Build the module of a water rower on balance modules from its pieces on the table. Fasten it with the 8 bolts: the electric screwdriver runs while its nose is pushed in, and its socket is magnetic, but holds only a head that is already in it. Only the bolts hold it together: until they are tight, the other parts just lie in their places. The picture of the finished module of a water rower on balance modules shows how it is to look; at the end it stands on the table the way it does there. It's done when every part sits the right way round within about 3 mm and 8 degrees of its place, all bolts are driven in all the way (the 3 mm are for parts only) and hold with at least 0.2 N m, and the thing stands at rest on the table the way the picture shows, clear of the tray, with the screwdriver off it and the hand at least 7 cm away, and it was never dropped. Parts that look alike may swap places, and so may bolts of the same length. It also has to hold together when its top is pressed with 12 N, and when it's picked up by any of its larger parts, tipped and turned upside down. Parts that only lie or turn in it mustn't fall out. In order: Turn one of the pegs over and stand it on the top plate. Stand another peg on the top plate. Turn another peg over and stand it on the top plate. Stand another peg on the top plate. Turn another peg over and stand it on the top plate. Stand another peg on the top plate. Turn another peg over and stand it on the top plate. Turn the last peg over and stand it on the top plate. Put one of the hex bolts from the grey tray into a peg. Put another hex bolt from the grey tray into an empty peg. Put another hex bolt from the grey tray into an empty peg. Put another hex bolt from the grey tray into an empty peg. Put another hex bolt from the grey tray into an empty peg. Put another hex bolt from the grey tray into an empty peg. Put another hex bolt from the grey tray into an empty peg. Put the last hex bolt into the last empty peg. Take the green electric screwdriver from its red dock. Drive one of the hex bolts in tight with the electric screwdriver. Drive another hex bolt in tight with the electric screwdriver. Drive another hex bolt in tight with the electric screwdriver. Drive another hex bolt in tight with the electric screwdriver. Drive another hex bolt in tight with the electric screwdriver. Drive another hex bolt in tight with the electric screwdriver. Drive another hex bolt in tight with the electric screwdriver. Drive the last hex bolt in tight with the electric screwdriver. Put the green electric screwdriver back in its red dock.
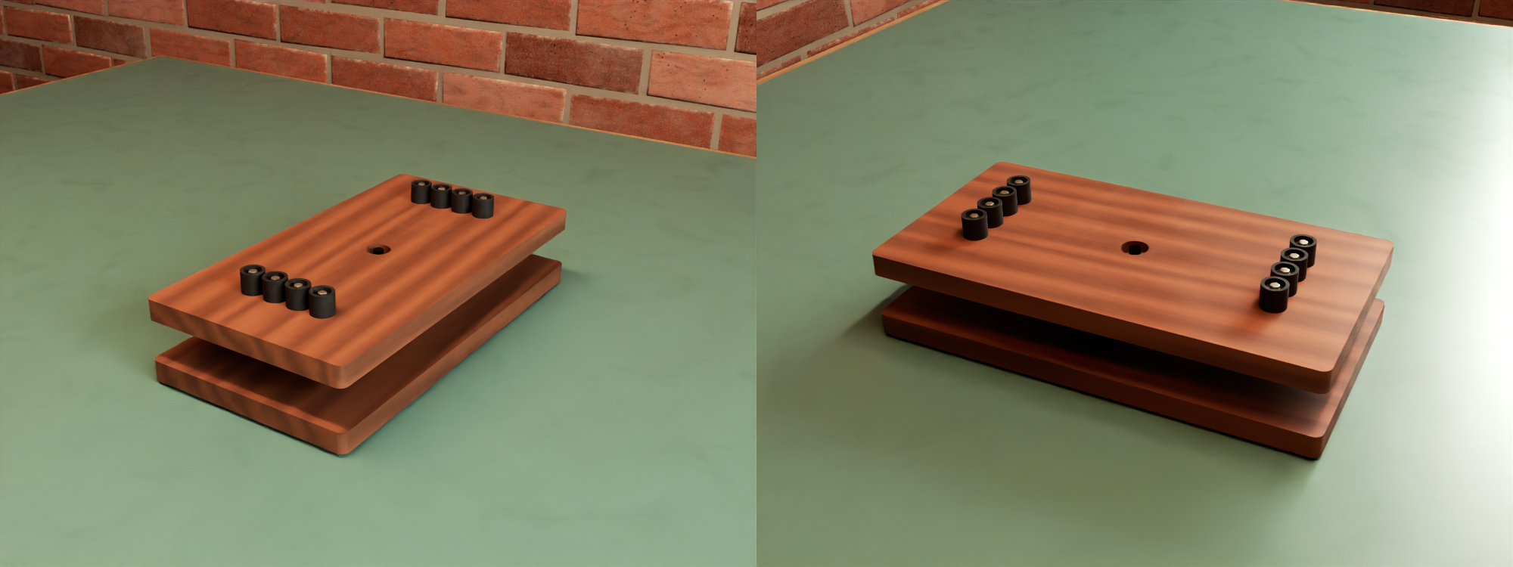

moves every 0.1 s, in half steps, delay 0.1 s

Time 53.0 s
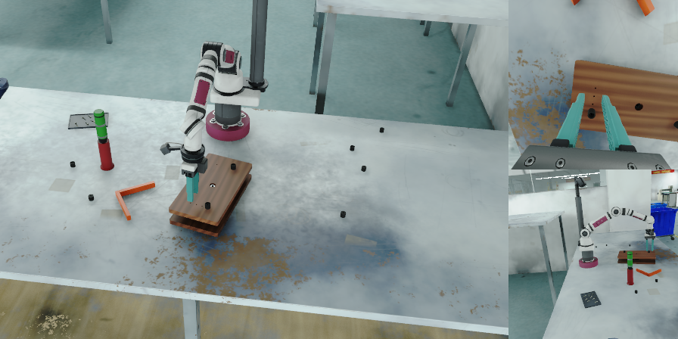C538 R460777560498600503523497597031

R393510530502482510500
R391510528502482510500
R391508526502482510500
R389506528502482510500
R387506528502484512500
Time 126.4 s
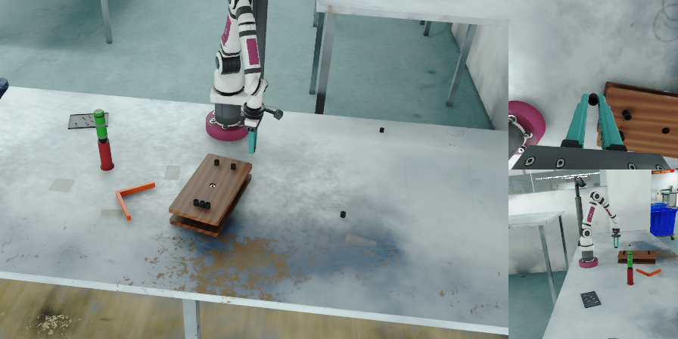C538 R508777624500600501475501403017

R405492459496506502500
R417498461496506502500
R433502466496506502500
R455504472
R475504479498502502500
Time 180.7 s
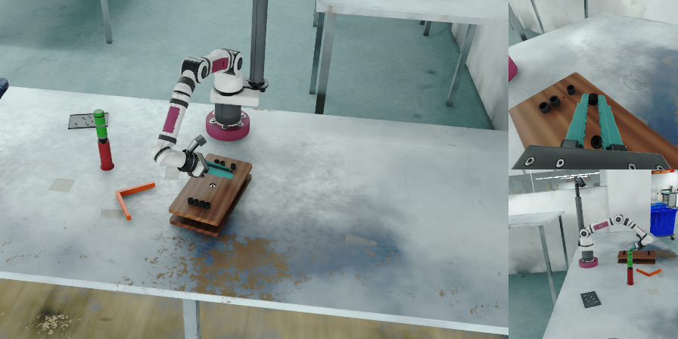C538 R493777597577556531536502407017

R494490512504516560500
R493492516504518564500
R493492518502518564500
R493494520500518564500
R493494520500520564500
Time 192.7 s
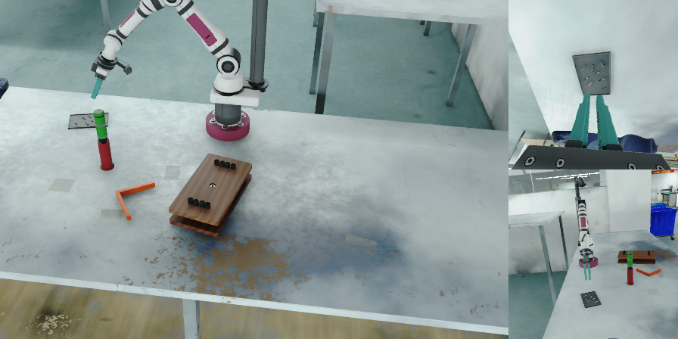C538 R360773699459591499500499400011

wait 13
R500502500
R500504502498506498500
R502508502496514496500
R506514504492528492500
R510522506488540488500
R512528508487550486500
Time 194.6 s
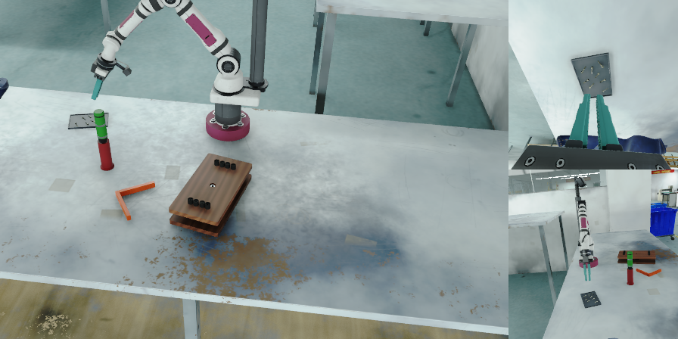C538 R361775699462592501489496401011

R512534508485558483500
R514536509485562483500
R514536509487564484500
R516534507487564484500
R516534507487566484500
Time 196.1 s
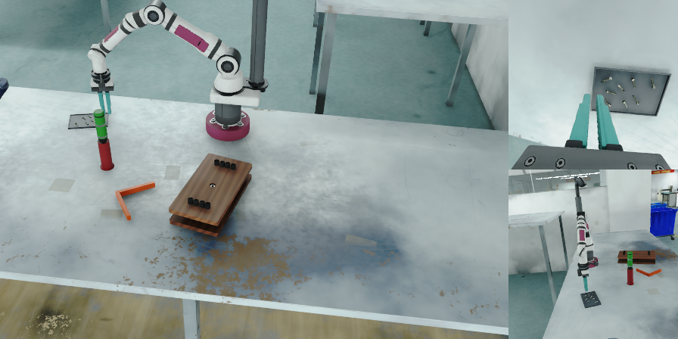C538 R371794701498600500402498481011

hold
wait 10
R500502500
R500506500
R502510500
R502514500
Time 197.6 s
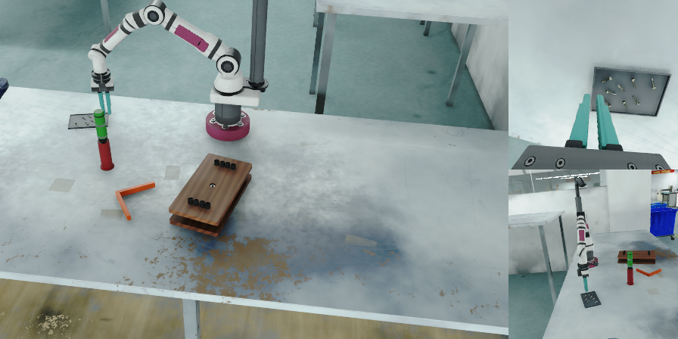C538 R371795701497600500402497480011

R502518500
R500520500
R500518500
R500514500
R500508500
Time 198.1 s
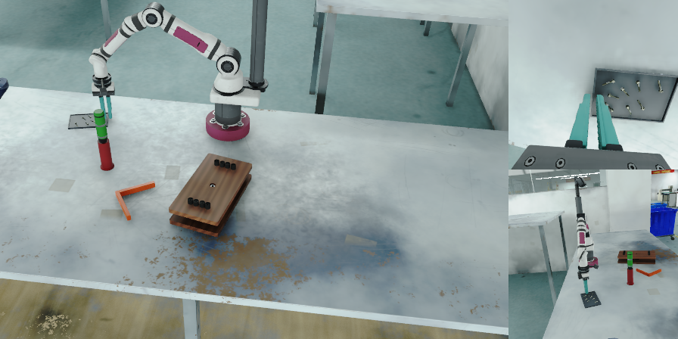C538 R371799701498600500402497480011

R500506500
hold
hold
R500502500500502500490
hold
hold
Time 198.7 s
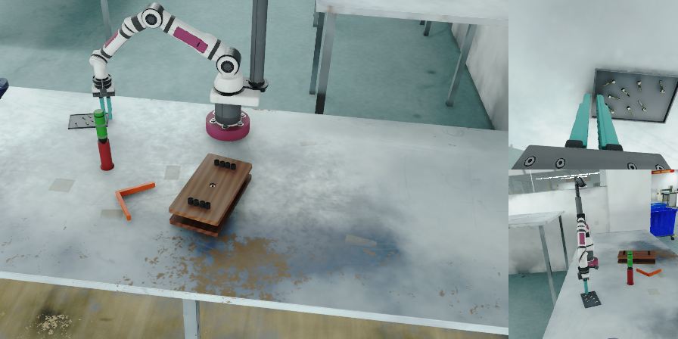C538 R371800701497600500402497481011

hold
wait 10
R502502500
R504502502
R508504502
R514504503
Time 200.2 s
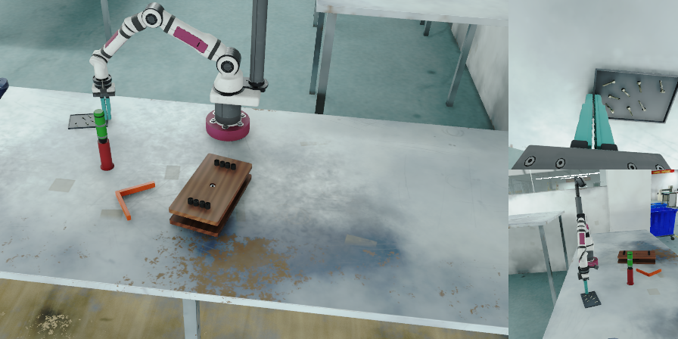C538 R371800701497600500402497481003

R518504505
R522504505
R522504505502500496500
R522504505
R520504505
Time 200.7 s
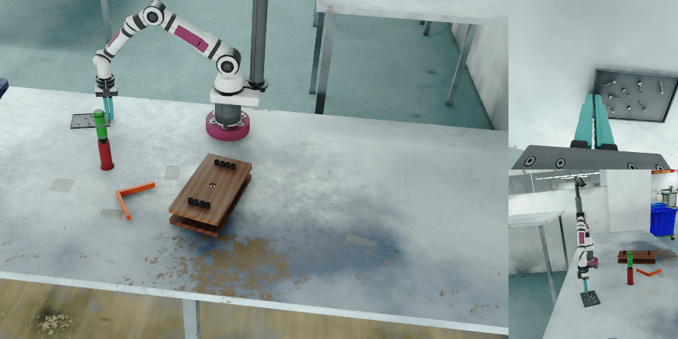C538 R373800702496600500402496481003

R522504505
R520504505
R520504505
R518504503
R514504503
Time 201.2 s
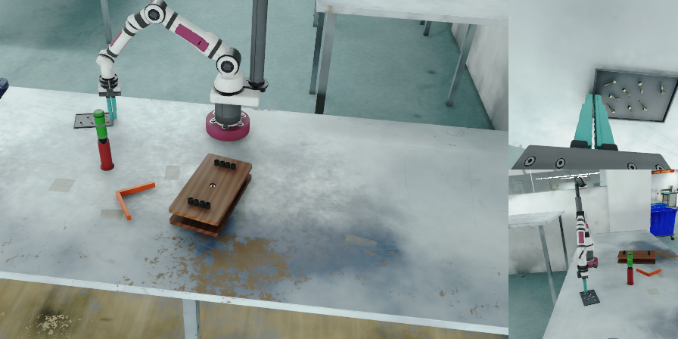C538 R376800702496600500402496481003

hold
hold
hold
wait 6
R508504500500500498514
R508504500500500498508
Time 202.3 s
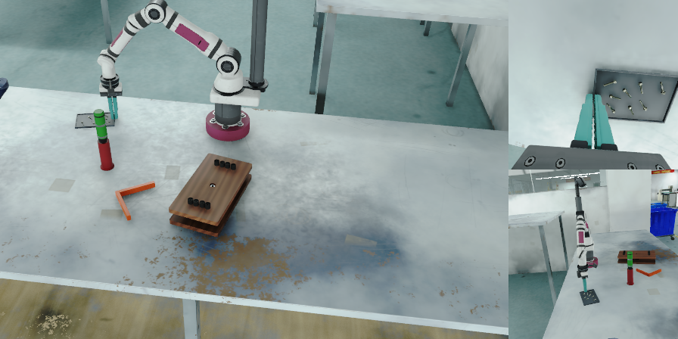C538 R377800703496600500402496481003

hold
hold
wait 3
R502500502
R502496502
R500486500500496500500
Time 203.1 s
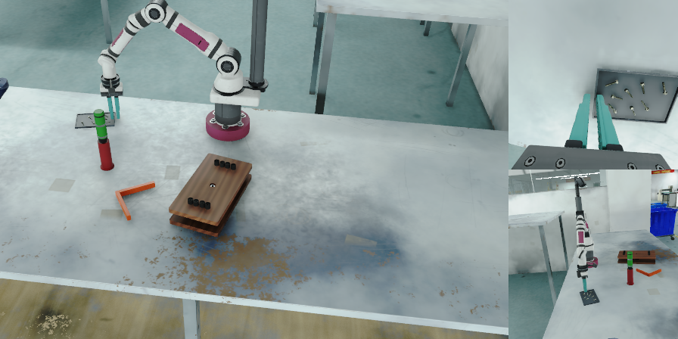C538 R378800703497600500402497481011

R496478498500492500500
R490472498500482500500
R482470495502470500500
R474472489504454502500
R469476485504444502500
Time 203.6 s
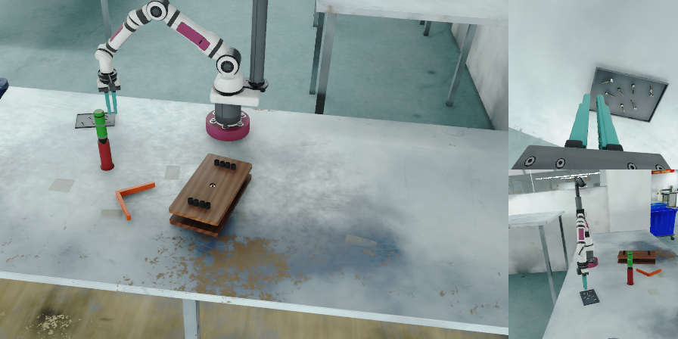C538 R376794702497600501407497464011

R465480483504438504500
R463484485504436504500
R466488487504444504500
R472492487504452502500
R480496489502466502500
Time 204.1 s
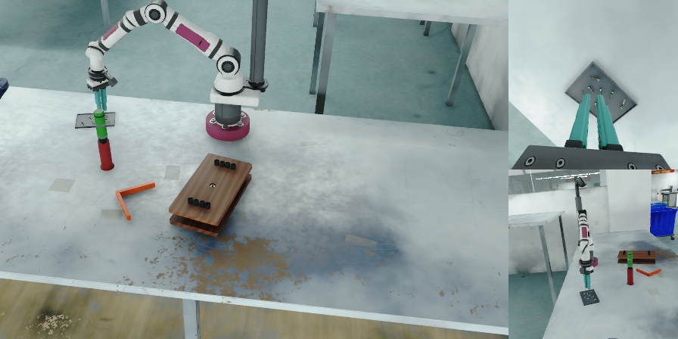C538 R366790700493600502438497422011

R488498494502478502500
R494498496
hold
hold
hold
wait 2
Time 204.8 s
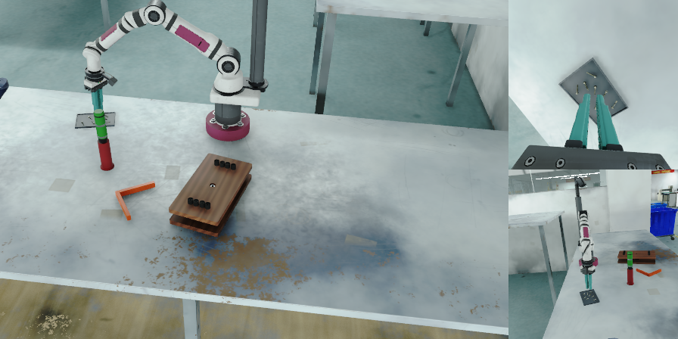C538 R364789699492600502449498414011

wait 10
R500504500
R502512498
R504520494
R506526492498498500500
R506532492
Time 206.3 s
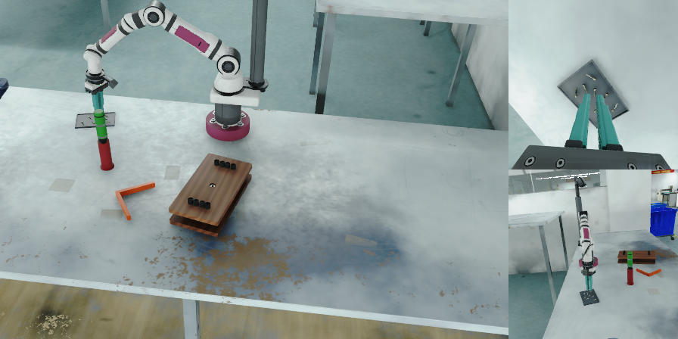C538 R364792698492600502449498414011

R506532492
R504528494
R502522498
R500516500
R500510500
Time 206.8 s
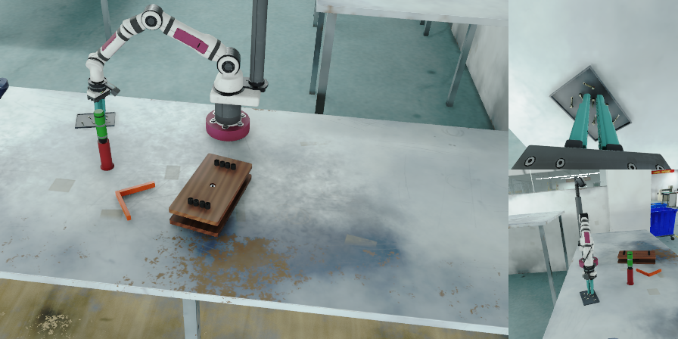C538 R365799697492600501450497414011

R500506500
R500504500
hold
R500502500500500500489
hold
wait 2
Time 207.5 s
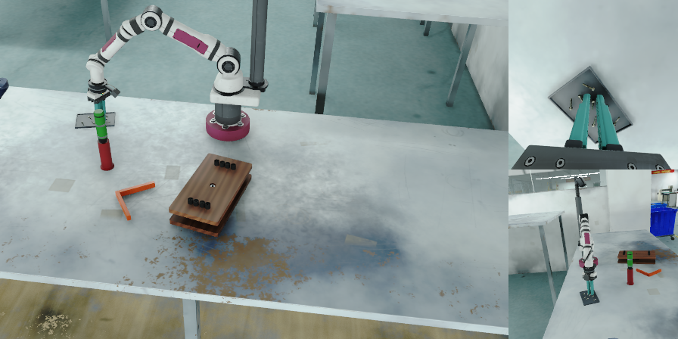C538 R365800697492600501450497414011

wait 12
R500500500
R500496500
R502490498500500498500
R508480492498500496500
R519476483496500494500
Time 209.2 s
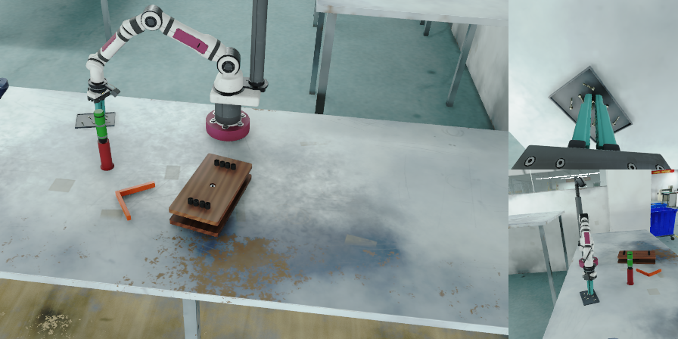C538 R365800697492600501450497414007

R535476467492500488500
R552478454489500482500
R570480440485500475500
R583482429483500471500
R587482425481498469500
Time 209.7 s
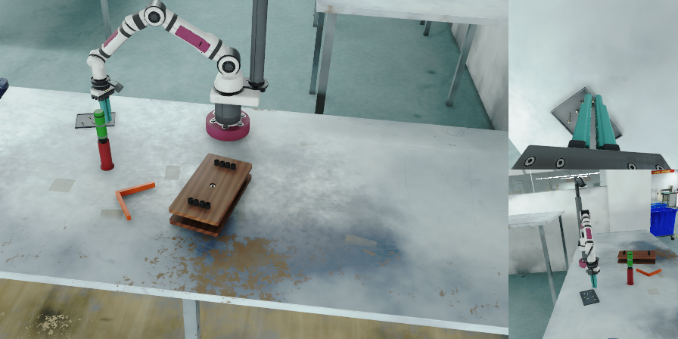C538 R376793687504600494449497414007

R587482425479498469500
R589480429479500467500
R589478431481500467500
R591480431481500469500
R593482427479498469500
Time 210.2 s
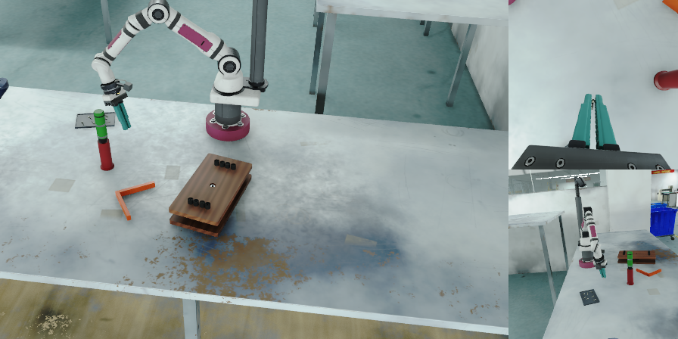C538 R400788668529593479449497414007

R595480425479498467500
R595480427479500467500
R593480429479500467500
R589478429479500467500
R587476429479498467500
